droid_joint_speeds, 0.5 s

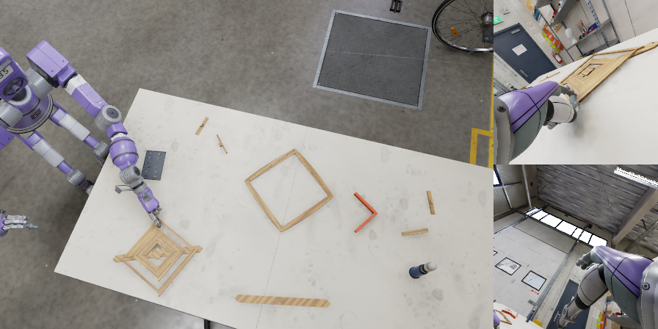R joints 30 103 -38 107 70 71 18, 488 -352 251, 80 56 -21, 17 12 98, 96, tips 15 -12 123, 21 106 124, 4 106 125, -13 107 122. L joints 94 1 -55 42 26 -40 27, 756 -20 0, 23 -7 -97, -93 26 -24, 0, tips 32 -78 95, 29 -110 121, 6 -40 64, -10 -38 59. Torso joints 329. Base. Camera 1434 -139 1689, -26 30 -92, 80 59 -3

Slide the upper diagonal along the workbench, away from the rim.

[0.00, 0.00, 0.00, 0.00, 0.00, 0.00, 0.00, 0.00, 0.000, 0.000, 0.000, 0.000, 0.000, 0.000, 0.000, 0.000, 0.000, 0.000, 0.000, 0.000, -0.01, -0.02, 0.00, -0.07, 0.00, 0.06, -0.02, 1.00, 0.000, 0.000, 0.000, 0.000, 0.000, 0.000, 0.000, 0.000, 0.000, 0.000, 0.000, 0.000, 0.000, 0.000, 0.000, 0.000]
